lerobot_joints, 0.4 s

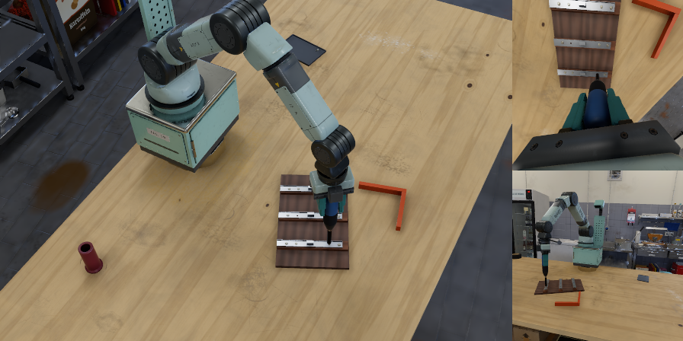R joints 12 45 0 91 0 45 38, 527 -140 187, 0 0 -100, 76 65 0, 36. Camera 917 -1001 1465, -37 53 -77, 86 51 -6
{"j1.pos": 11.8, "j2.pos": 44.6, "j3.pos": 0.0, "j4.pos": 90.7, "j5.pos": 0.0, "j6.pos": 44.7, "j7.pos": 38.0, "grip.pos": 38}

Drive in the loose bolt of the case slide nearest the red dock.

{"j1.pos": 11.7, "j2.pos": 45.6, "j3.pos": -0.1, "j4.pos": 90.7, "j5.pos": 0.0, "j6.pos": 43.8, "j7.pos": 38.0, "grip.pos": 1}
